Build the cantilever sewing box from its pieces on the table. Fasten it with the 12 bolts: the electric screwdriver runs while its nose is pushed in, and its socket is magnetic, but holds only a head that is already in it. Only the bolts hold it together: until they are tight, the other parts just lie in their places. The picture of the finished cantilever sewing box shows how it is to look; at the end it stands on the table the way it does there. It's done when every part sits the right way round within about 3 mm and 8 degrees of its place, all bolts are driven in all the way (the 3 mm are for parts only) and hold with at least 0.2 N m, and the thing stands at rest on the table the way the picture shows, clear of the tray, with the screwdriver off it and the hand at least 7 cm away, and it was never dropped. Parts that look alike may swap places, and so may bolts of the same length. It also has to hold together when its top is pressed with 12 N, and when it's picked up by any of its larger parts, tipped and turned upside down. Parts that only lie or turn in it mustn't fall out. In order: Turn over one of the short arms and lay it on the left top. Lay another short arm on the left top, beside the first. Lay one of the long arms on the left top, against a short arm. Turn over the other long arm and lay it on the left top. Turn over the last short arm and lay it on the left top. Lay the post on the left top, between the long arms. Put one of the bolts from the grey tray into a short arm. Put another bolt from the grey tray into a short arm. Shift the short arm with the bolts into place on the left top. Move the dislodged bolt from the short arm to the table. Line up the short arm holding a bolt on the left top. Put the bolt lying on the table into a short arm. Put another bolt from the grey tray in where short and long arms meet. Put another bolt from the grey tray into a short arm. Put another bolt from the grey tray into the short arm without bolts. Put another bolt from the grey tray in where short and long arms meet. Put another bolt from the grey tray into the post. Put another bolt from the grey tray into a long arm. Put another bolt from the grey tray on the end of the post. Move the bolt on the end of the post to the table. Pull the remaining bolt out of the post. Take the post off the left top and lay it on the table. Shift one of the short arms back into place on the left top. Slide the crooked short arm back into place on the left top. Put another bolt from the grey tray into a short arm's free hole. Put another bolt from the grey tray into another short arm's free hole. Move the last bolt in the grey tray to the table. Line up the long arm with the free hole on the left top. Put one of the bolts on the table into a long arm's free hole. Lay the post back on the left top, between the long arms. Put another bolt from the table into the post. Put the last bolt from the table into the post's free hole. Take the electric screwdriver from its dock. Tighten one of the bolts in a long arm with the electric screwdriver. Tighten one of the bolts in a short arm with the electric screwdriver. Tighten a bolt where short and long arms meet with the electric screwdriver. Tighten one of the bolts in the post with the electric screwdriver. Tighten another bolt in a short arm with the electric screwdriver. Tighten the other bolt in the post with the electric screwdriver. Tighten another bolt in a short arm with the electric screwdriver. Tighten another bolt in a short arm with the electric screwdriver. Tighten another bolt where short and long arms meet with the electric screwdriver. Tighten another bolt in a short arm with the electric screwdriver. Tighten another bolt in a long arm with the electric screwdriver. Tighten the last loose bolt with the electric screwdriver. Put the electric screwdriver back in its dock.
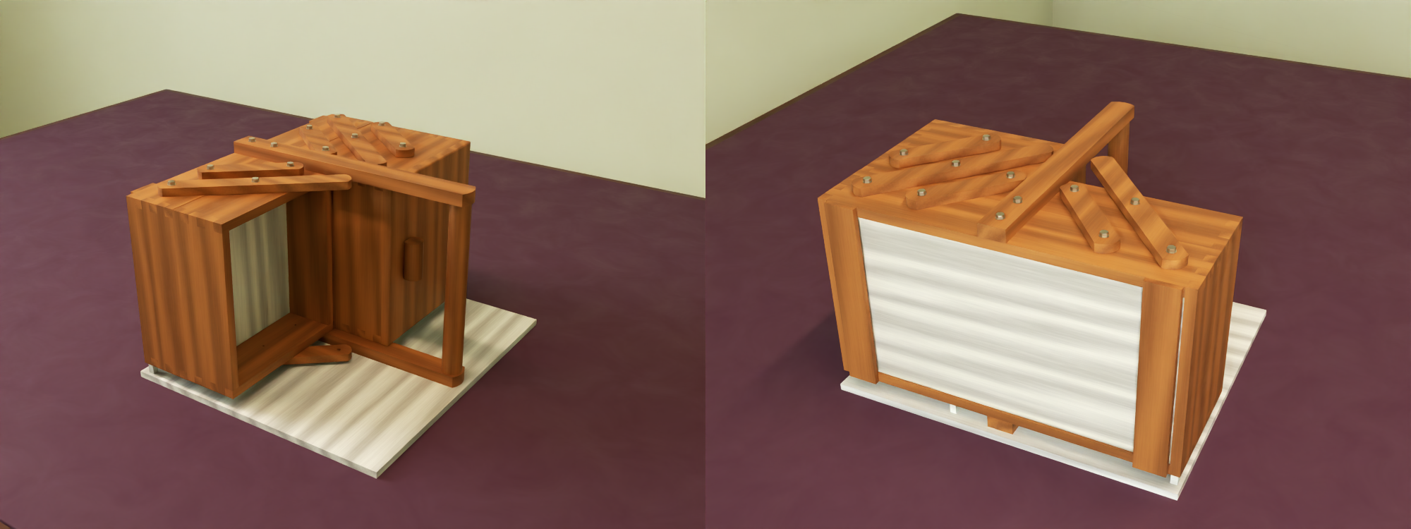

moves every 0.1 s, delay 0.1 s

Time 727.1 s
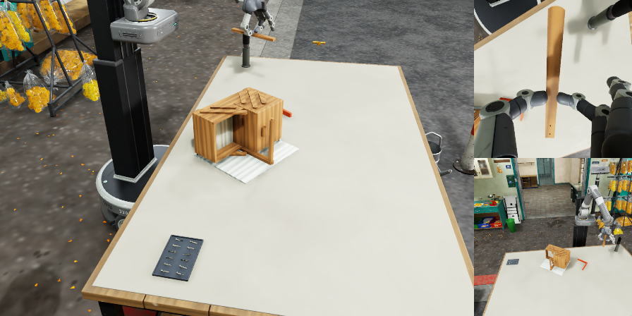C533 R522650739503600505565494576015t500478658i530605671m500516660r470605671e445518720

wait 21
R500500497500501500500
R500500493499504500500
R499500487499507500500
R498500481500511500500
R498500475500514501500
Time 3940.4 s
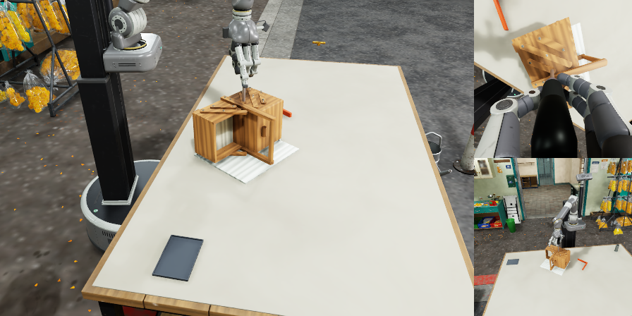C533 R506637593499600499542499409018t500477675i530516678m500518677r470595676e441542664

R500504501
hold
hold
hold
hold
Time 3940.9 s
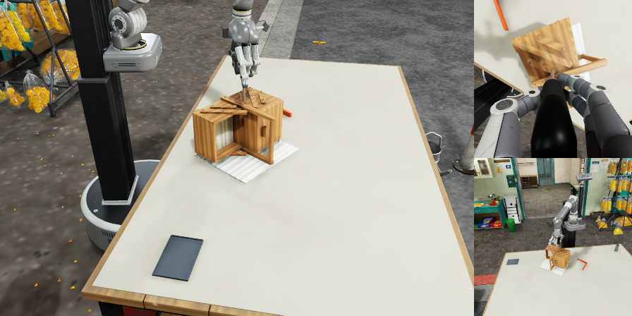C533 R506637593500600499542499409018t500477675i530516678m500518677r470595676e441542664

R500505500
hold
hold
Ri500483493
hold
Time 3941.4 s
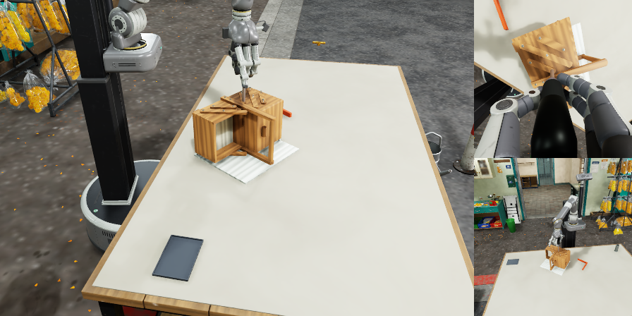C533 R506638593500600499542499409018t500477675i530516677m500518677r470595676e441542664

hold
hold
hold
hold
hold
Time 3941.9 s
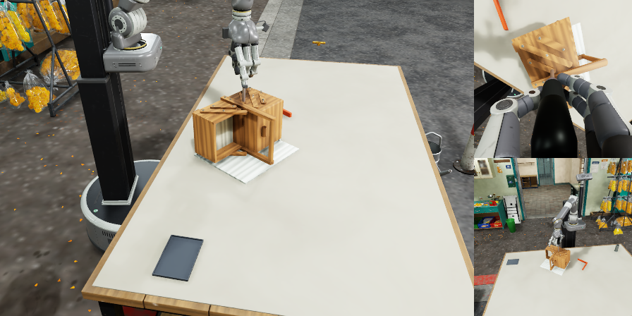C533 R506638593500600499542499409018t500477675i530516677m500518677r470595676e441542664

hold
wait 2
R501503500
R501501501
R501497501
R501493501
